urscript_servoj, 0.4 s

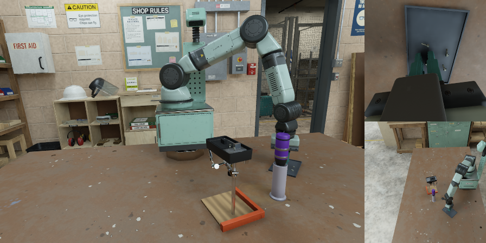R joints -68 60 -11 103 -136 -23 49, 220 382 16, -9 5 -99, 48 88 0, 12. Camera 917 -73 391, -97 7 -24, 8 100 -4
servoj([-1.1848, 1.0428, -0.1954, 1.8049, -2.3760, -0.4034, 0.8586])
rq_move(222)

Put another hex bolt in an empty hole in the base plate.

rq_move(255)
